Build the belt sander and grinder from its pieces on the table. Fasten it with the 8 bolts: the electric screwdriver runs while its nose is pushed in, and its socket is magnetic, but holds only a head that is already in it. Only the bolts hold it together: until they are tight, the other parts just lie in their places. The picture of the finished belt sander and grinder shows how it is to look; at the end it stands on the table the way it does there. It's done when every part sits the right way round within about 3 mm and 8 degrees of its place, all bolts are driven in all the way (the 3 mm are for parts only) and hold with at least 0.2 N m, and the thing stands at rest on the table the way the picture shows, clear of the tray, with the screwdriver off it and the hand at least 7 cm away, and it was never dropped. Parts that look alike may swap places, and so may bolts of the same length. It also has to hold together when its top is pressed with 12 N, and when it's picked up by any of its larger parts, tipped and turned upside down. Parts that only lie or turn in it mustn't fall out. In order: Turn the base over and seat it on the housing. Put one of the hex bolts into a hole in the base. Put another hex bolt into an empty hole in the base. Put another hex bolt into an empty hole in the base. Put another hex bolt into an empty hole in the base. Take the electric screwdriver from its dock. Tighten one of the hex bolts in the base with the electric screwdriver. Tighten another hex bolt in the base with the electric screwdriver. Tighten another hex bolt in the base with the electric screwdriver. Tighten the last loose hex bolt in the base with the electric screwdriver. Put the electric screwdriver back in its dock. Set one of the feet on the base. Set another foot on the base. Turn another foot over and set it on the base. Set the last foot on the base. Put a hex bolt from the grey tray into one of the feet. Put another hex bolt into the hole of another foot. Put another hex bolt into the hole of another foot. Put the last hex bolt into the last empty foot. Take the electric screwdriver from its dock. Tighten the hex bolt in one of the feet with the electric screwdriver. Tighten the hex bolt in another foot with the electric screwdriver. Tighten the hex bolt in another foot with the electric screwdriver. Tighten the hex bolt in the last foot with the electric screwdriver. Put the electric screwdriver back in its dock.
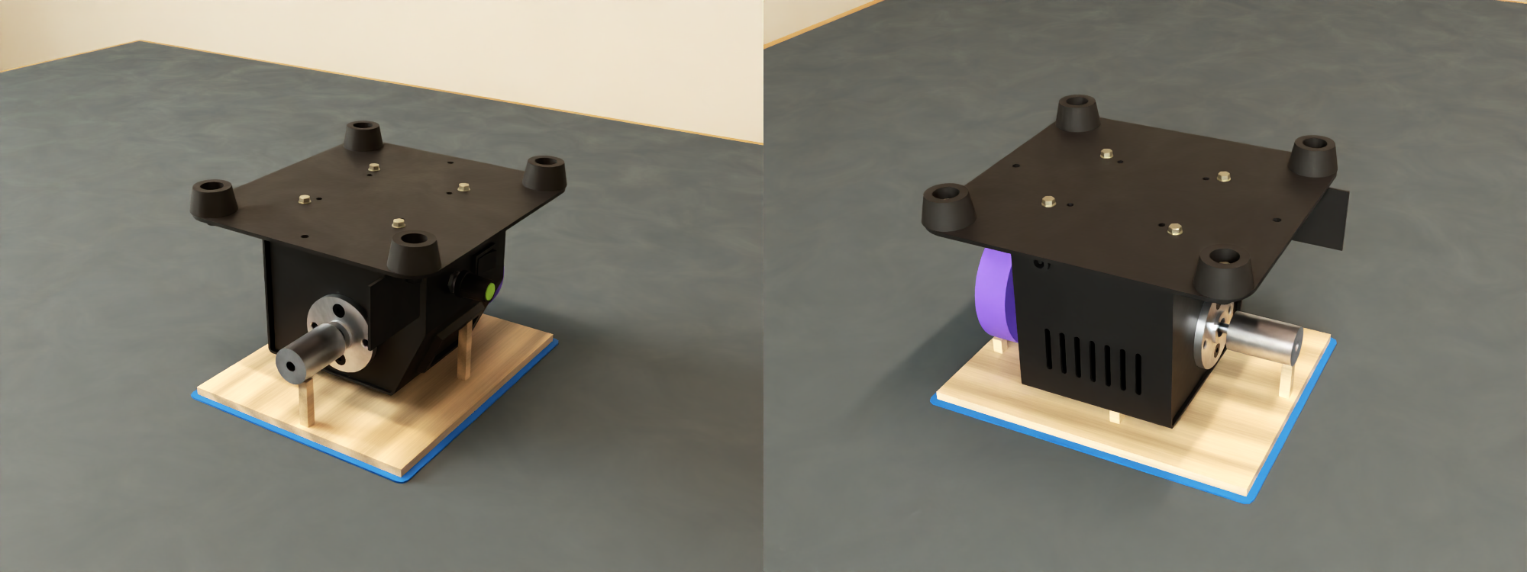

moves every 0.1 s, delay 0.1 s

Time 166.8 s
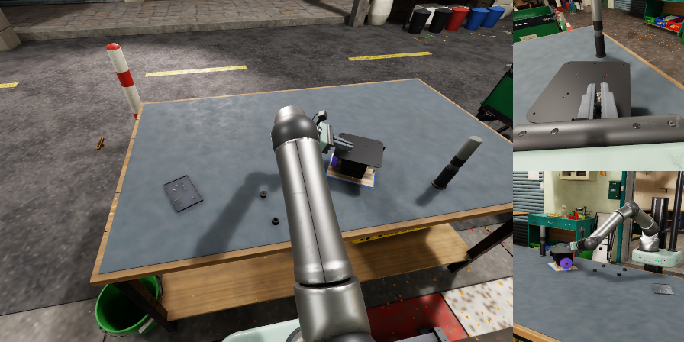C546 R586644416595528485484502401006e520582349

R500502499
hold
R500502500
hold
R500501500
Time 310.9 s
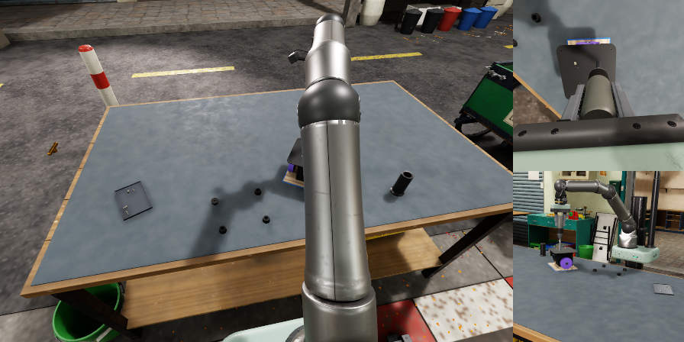C546 R547611423500600500533500594036e529557334

R502499499
hold
hold
hold
R500499500
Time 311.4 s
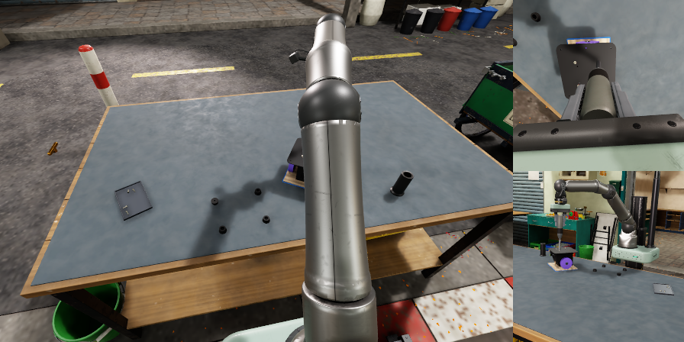C546 R547611423500600500533500594036e529557334

R500500500
hold
hold
hold
R500499500
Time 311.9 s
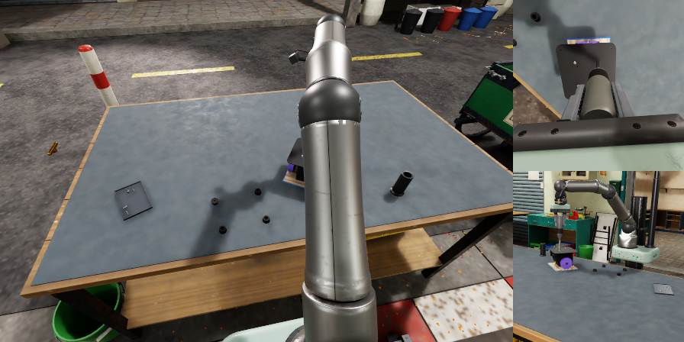C546 R547611423500600500533500594036e529557334

hold
hold
Re504499500
hold
R500499500
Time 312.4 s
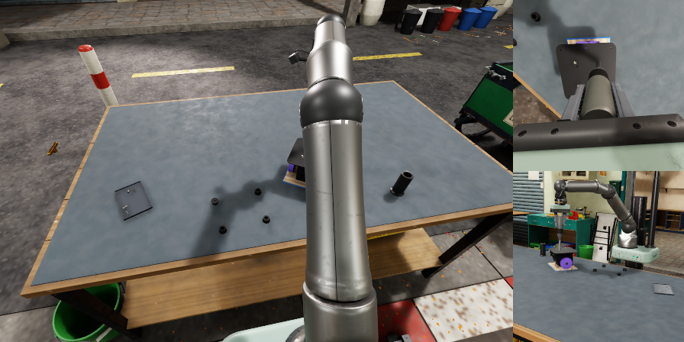C546 R547611423500600499533501594036e530557334

R500501500
R500503500
R500505500
hold
R500504500
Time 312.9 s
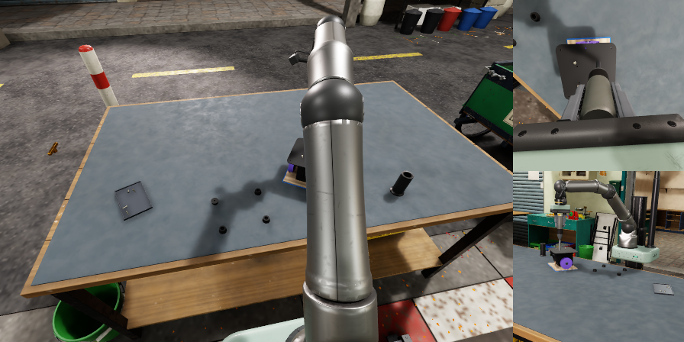C546 R547612423500600500533500594036e530557334

hold
R500505500
hold
hold
R500505500
